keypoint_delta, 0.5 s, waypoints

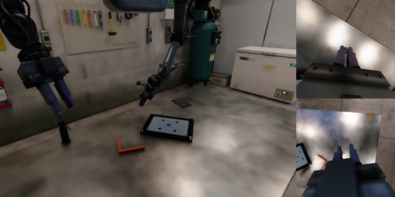R -218 192 397, 46 84 -30, -54 0 -84, 26. L -52 526 1107, -43 87 24, 49 0 87, 13. Base. Camera 608, 0 40 92, 100 1 0

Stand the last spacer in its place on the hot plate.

R500500500 L470502495580527459579527494 B500500500
